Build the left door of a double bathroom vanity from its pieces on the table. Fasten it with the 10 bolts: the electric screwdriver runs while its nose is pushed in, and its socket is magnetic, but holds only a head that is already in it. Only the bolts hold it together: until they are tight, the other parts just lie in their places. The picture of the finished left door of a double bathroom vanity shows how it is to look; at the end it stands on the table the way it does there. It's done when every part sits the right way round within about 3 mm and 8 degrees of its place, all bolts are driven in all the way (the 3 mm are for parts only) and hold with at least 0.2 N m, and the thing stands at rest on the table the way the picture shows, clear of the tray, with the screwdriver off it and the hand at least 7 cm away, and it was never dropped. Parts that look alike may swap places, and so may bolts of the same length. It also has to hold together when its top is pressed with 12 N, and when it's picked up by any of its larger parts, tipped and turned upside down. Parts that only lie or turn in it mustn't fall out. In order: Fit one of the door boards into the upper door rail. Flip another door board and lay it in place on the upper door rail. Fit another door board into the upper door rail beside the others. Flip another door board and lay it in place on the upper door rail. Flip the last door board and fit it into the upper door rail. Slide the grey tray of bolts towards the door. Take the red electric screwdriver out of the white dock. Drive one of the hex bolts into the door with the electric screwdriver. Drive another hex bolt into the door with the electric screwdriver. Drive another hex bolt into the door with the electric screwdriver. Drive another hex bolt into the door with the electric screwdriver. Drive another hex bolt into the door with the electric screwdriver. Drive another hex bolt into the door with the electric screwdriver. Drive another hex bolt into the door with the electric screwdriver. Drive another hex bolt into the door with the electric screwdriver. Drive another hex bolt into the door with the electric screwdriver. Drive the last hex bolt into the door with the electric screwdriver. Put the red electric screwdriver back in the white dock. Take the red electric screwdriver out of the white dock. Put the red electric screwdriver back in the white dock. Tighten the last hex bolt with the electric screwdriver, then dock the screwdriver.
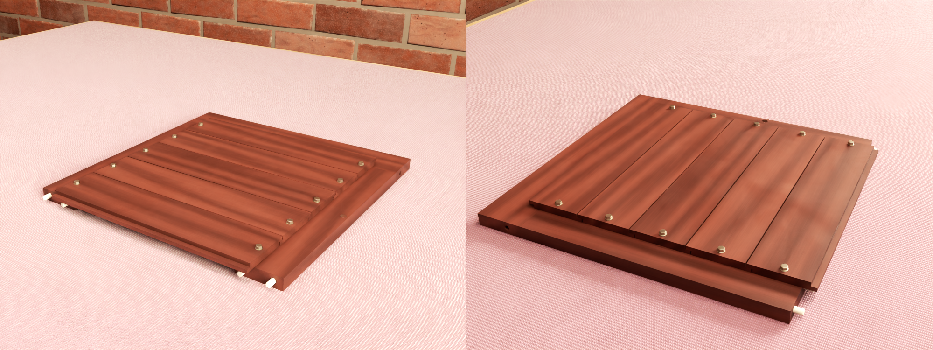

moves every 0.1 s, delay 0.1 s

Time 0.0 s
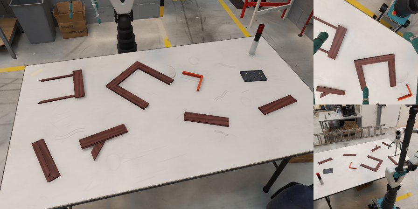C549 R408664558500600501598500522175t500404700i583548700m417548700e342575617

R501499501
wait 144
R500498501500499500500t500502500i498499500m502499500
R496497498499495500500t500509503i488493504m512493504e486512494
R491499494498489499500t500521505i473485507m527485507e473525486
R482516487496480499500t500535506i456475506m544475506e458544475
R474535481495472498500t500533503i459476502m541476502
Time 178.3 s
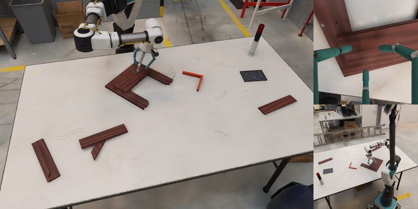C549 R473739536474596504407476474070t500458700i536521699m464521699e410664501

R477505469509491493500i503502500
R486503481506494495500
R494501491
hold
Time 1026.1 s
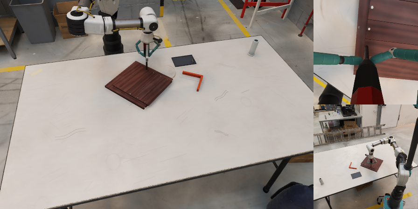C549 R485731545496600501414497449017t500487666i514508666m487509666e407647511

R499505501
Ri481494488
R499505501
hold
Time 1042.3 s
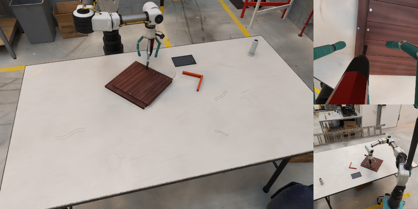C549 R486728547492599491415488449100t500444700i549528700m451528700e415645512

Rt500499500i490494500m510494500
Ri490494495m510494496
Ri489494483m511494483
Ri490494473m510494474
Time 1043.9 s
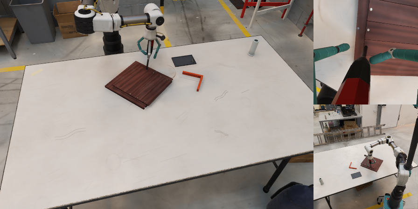C549 R486729546490599492415488449038t500453699i513507666m486508666e416645512

Rt500504500i496498500m505497499
Rt500503499i496498499m506496498
Ri496498499
R500498501
Rm505497498
Rt500500501
R501498502
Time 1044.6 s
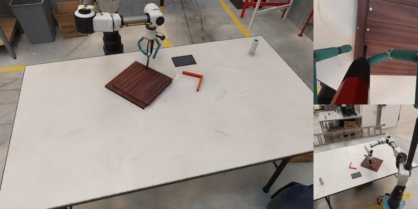C549 R486729546490599492415487449032t500458699i510506667m488507667e416645512

hold
Ri496499498
Rm506497497
R499498501
R497498500501500497500
R495498498503500495500
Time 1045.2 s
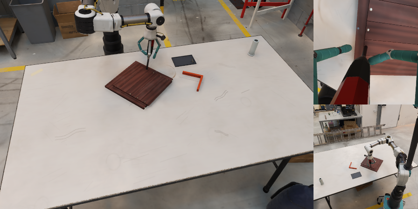C549 R486729546490599492415487449032t500458699i509506667m488508667e416645512

R493499497504500494500
R492499496505500494500
R492499496505500494500
R493499496505500494500m506497497
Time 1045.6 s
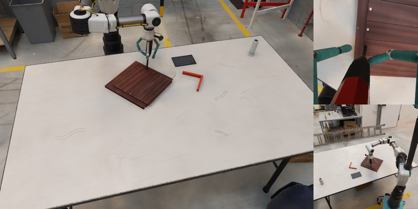C549 R485729545495600495414493449031t500458699i509506666m489507667e410646511

R494500498
R497502499502500497500
R499503501
R500503501m505498497
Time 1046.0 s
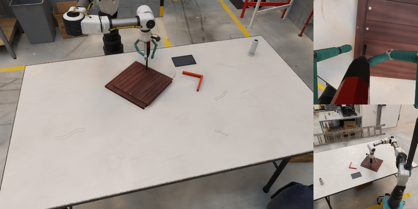C549 R483729545500600499414500449030t500458699i509506666m490507667e403648511

R500503501
hold
hold
Rm503497498
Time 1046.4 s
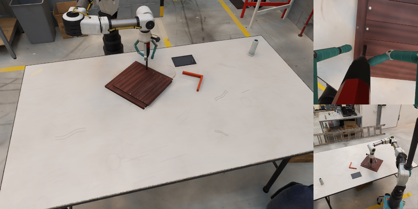C549 R483730544500600500414500449029t500458699i508506665m491507665e402648511

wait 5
Rt500507499i495496497m506495497
Rt500516497i489493493m512492493
Rt500519496i486491491m515490490
Rt500511497i486491490m515490489
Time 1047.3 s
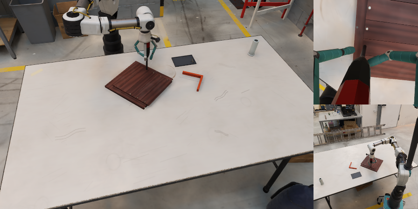C549 R483730544500600499414500449016t500474697i506505665m493506665e402648511

Rt500501500i485492490m516490489
Rt500495502i484492490m516490489
Rt500496501i484493489m514491489
Rt500499500i485494490m513491490
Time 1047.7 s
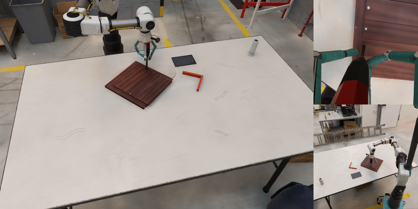C549 R483730544499600499414499449014t500473697i505504664m496506664e403648511

Rt500502499
Ri485495490m512492491
Rt500501500i484495490
Rm513492490
Ri484495489
Rt500499500
Ri484496490
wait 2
Rm514492490
Ri484497489
Rt500499500m514492489
Rt500499501i484497490
Rt500499501
Rm513492490
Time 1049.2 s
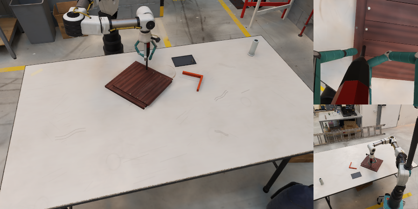C549 R483730544500600499414499449016t500472697i505505664m496507664e403648511

hold
hold
hold
hold
Rm514492489
hold
Rt500499500
Ri484497490m514493490
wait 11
Rt501504499i479494485m517491487
R500498503t501516495i473490478m523487480
Rt500513496i478491483m519489484
R500497504t500499501i491497495m508496495
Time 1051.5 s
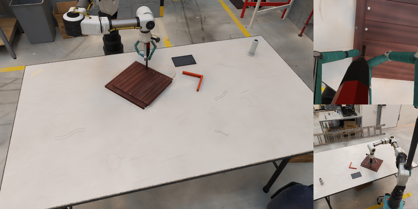C549 R483730544500600499414499449009t500481694i505505664m497507664e403648511

R500496504t500490503i500500501m500500501
R500495504t500490504i501501500m499501500
R501495503t500495502i499500499m500500499
R500495502t500498501i499500499m500499499
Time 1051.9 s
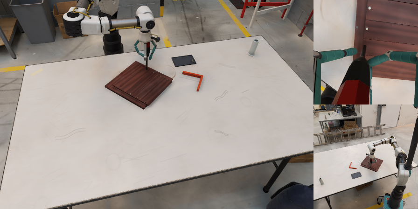C549 R483729544500600499414500449020t500471698i507507666m495509666e402648511

R500495502t500497501i501500499m499499499
R500494502t500487501i510504499m490503499
R500494502i510503500m489502500
R499495501t500482500i515507501m481505500
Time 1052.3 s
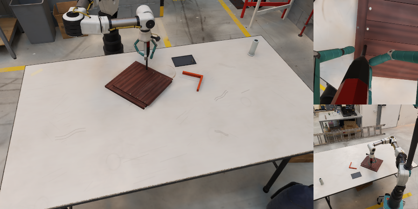C549 R484728545501600500414500449037t500460699i514510665m487511665e402648511

R499496500t500485500i519510525m479509525
Rt500484500i521511533m479511533
Rt500484500i517509525m485509525
Rt500484500i514508510m487507510
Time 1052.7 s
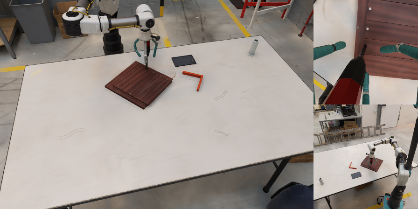C549 R483727545501600500414500449085t500441700i538522695m461523694e402648511

Rt500491500
Rt500498500
Rt500502500
Rt500504500
Rt500504500
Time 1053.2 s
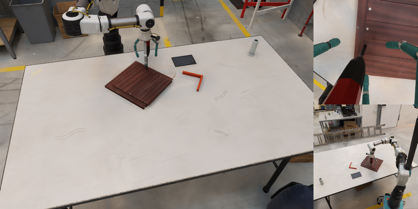C549 R483727544501600500414500449108t500431700i548528700m451528700e402648511

Rt500504500
Rt500504500
Rt500504500
Rt500505500
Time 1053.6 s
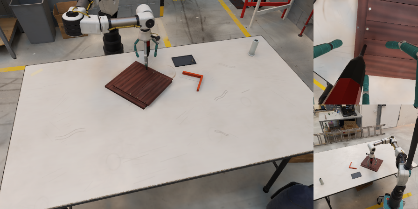C549 R483727544501600500414500449104t500436700i548528700m451528700e402648511

Rt500505500
Rt500504500
Rt500503500
hold
hold
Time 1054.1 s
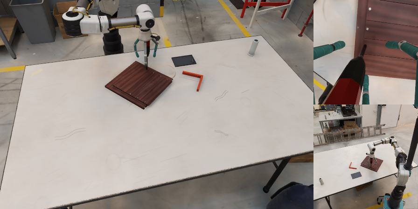C549 R483727544501600500414500449100t500443700i548528700m451528700e402648511

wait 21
R500499502
R501498504498500501500
R503498507495500501500
R504498510492500502500
R504498511491500502500
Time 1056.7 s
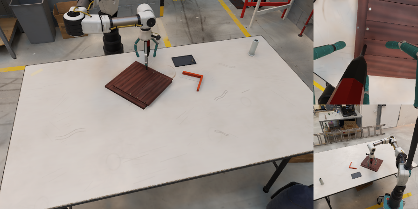C549 R484727545500600497414498449100t500443700i548528700m451528700e404647511

R503498509493500502500
hold
hold
hold
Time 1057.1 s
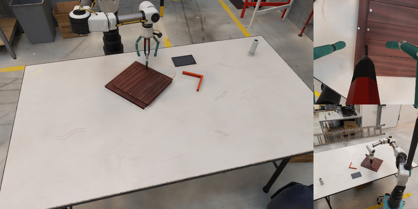C549 R485727547498599490414493449100t500443700i548528700m451528700e410646511

hold
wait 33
R499500501
R499503501
R499506501499500500500t500503500i498499500m502499500
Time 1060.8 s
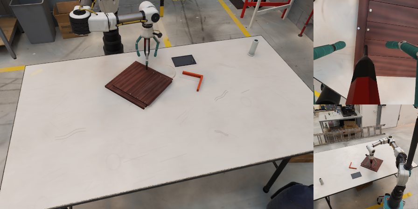C549 R485727547497599490414493449100t500443700i548528700m451528700e410646511

Rt500508500i493496500m507496500
Rt500512500i490494500m510494500
R500500502t500512496i490494497m510494497
Rt500512484i490494485m510494485
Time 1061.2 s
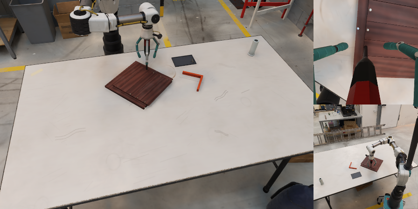C549 R485729547497599489414492449080t500454699i540524700m460523699e411646511

Rt500512473i490494475m510494475
Rt500512474i490494473m510494473
Rt500511486i492495484m509495484
Rt500510495i492495493m508495493
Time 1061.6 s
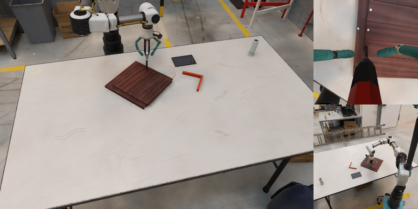C549 R485729547497599489414492449045t500471669i525515671m475514670e411646511

Rt500510500i492495499m508495499
Rt500512500i489494500m510494500
Rt500501499i498499499m502499499
Rt500502497i498499497m503498497
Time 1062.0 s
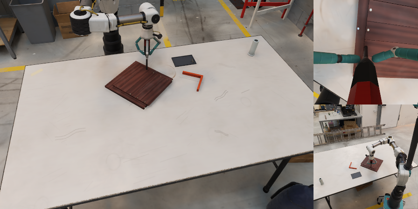C549 R485729547497599489414492449023t500483668i516509668m484509668e411646511

hold
Rt500504499i496498499m504497499
Rm504498499
hold
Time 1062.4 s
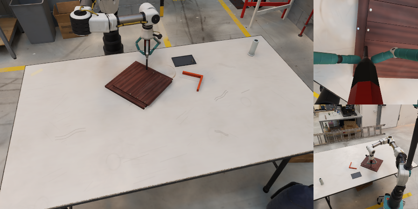C549 R485729547497599489414492449022t500483667i515509666m484509667e411646511

hold
Rm504497498
hold
R499498501
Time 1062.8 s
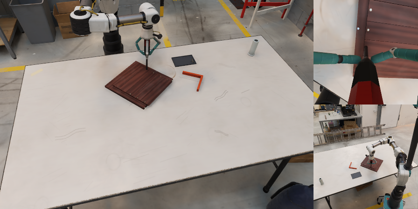C549 R485729547497599489414492449022t500483667i515509667m484509667e411646511

R498498499502500500500i497498498
R497498497504500499500
R496499495506500498500
R495499495507500498500
